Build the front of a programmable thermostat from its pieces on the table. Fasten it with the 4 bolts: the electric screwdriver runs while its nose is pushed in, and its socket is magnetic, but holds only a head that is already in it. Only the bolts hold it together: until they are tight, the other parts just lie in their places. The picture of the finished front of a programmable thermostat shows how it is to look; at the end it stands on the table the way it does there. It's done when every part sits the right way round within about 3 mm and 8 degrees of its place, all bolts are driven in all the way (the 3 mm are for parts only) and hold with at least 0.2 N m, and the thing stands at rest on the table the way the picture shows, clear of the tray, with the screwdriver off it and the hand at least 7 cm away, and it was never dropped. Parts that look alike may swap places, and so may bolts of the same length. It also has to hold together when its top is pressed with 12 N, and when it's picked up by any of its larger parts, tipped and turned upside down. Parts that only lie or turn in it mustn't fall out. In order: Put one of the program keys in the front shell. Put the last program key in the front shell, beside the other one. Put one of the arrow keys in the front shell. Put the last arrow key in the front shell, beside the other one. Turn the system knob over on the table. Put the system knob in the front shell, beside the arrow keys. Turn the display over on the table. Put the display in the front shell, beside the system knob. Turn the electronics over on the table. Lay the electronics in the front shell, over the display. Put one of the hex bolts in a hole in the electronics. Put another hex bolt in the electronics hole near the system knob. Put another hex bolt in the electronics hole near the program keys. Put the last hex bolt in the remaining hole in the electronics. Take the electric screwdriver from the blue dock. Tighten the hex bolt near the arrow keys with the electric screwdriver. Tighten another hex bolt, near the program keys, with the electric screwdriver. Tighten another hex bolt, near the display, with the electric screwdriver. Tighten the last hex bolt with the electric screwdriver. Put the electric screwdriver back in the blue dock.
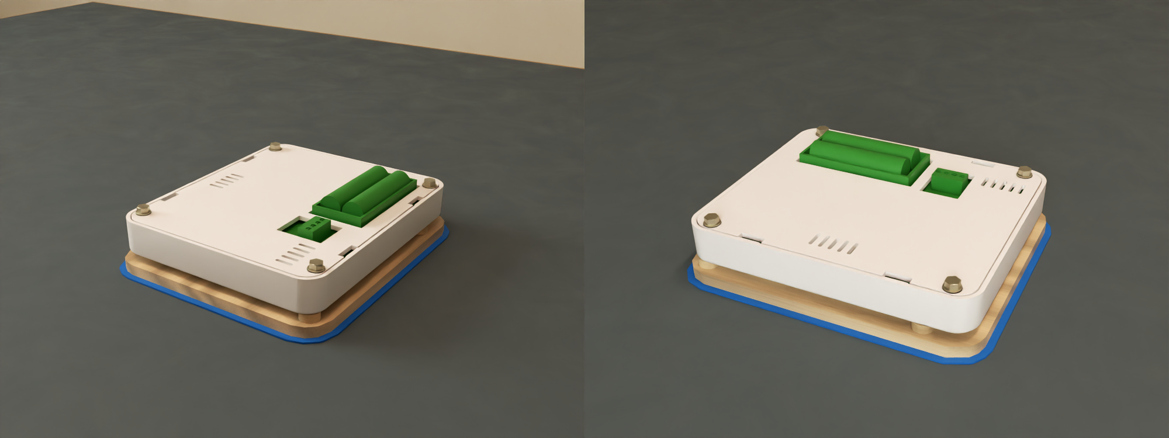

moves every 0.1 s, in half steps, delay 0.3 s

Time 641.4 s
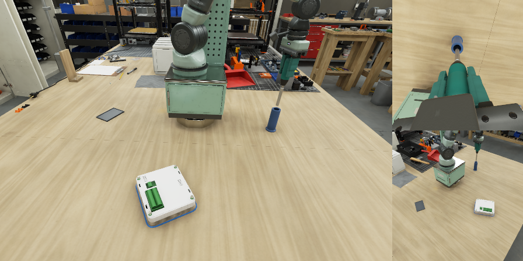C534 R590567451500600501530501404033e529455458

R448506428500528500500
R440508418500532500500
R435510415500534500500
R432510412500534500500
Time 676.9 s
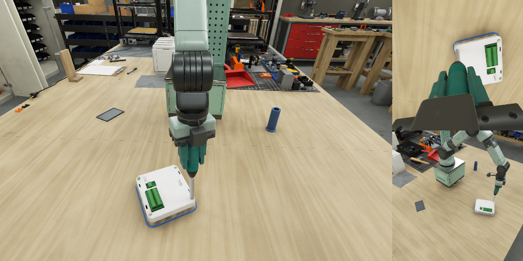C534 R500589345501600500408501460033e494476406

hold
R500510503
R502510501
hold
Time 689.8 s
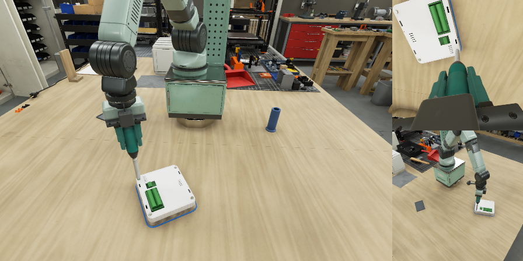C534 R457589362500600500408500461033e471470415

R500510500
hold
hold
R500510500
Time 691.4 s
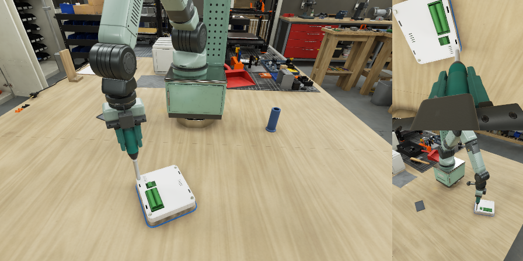C534 R457590362500600500408501461033e471471415

hold
R499510502
R500510500
hold
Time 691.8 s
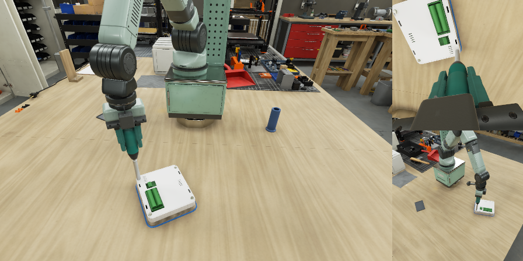C534 R457591362500600500408501461033e471471415

R500510500
hold
hold
hold
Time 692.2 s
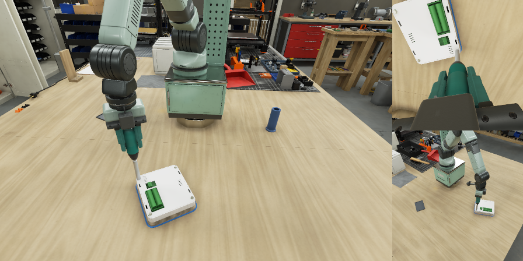C534 R457591362500600500408500461033e471471414

hold
hold
R500512500
hold
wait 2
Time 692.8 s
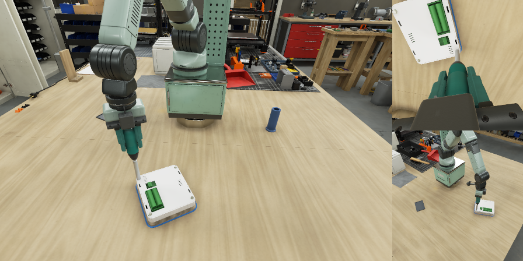C534 R457591362500600500408500461033e471471414

hold
Re490506497
hold
hold
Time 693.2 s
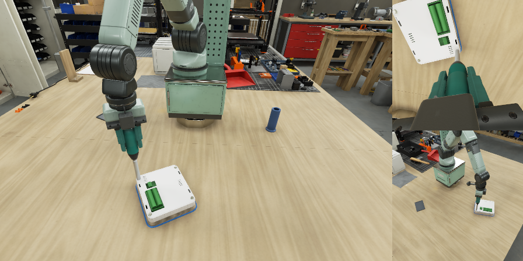C534 R457591362500600500408500461033e471471414

hold
hold
hold
hold
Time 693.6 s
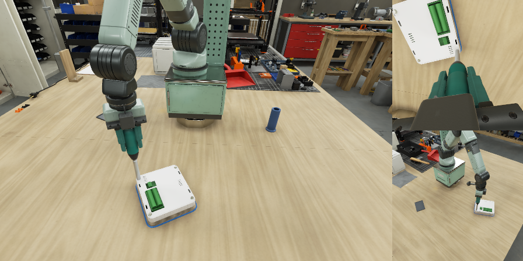C534 R457591362500600501408500461033e470471415

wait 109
R499508502
R500492503
R506472505500498500500
R532462515500490500500
R560458527500484500500
R581470537500480500500
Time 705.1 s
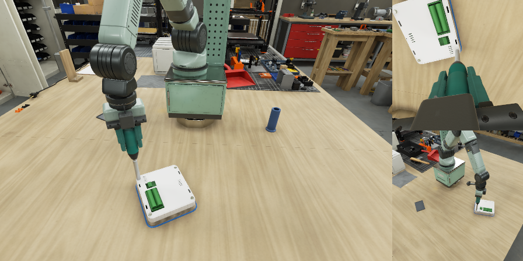C534 R457590362500600500408500461033e470471415

R594480542500478500500
R601488547501476498500
R601488547500474500500
R600488552500474500500
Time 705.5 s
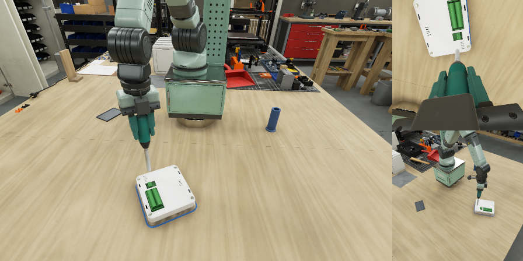C534 R467583367500600500412500452033e476464422

R598486553500474500500
R601486553503474500500
R601484550503472500500
R598486550501472498500
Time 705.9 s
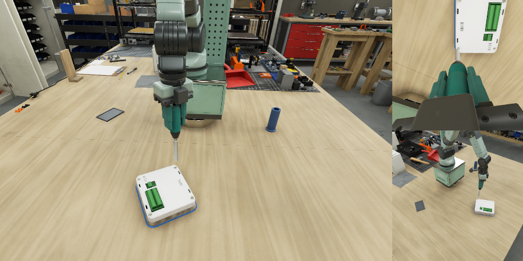C534 R489581377500600499422499437033e486458429

R597488552498472499500
R600490552500470500500
R597490552500470500500
R597488555501470498500
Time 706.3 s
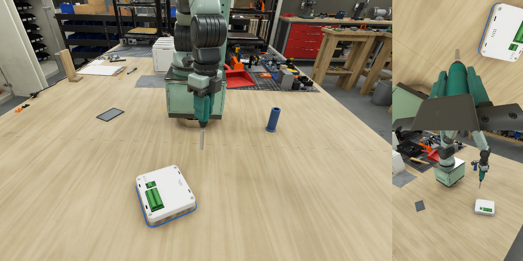C534 R510578388500600500437500423033e494454435

R597486555501468498500
R593484557500468500500
R591484560500468500500
R590482564501468498500
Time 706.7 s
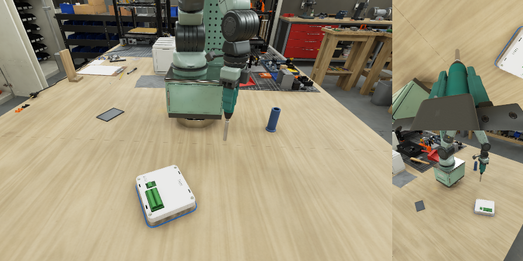C534 R531576400500600500455500411033e501453440

R585482563501468498500
R586484566500470500500
R586484572500470500500
R587484577500468500500
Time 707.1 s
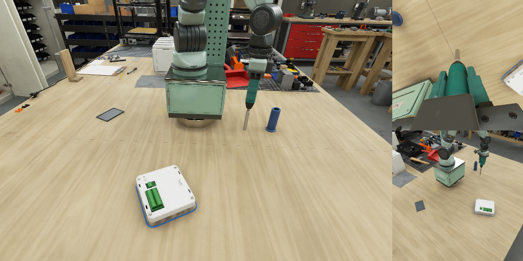C534 R550572413500600500478500402033e508452444

R584484580501468498500
R582486581501470498500
R577486582500472500500
R570490576500474500500
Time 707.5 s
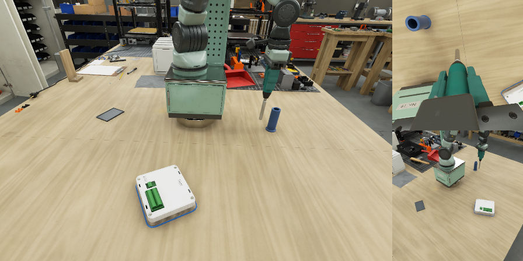C534 R568569428499600500501500400033e514453447

R560496566501476498500
R539508544501484498500
R523516526500492500500
R510512510
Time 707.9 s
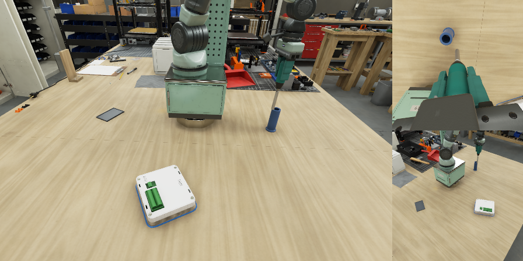C534 R584567445499600500522500402033e523455448

R503504502
R500500497501500498500
hold
R500498500
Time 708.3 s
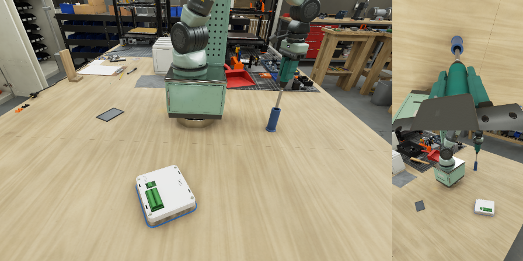C534 R590569451500600500529500404033e529457447

hold
hold
hold
hold
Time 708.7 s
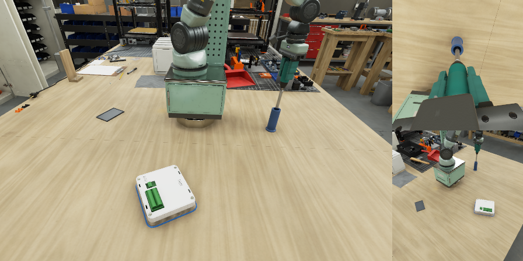C534 R590569451500600500529500404033e529457447

hold
R498502499
R497508500
R499512502
R500512500
R501510498
R500508500
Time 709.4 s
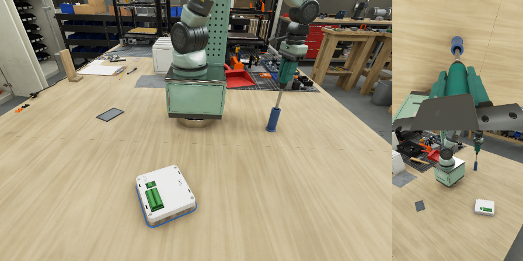C534 R590571451500600500529500404033e529458447

R502508501
R502508501
R502506501
hold
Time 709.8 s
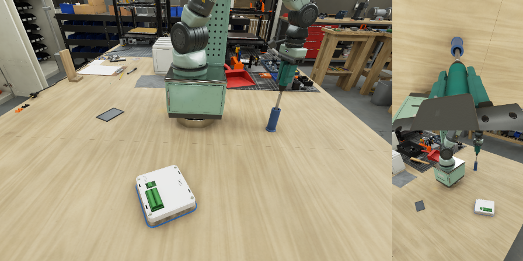C534 R590573451500600500529500404033e531459446

hold
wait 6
R500506500
R500524500
R498540499
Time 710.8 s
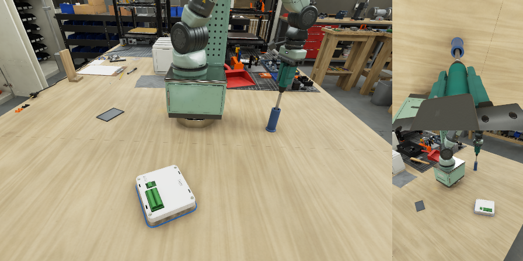C534 R590574451500600500529500404033e532459446

R498546499
R499548502499498502500
R499550502
R498548499500500500500
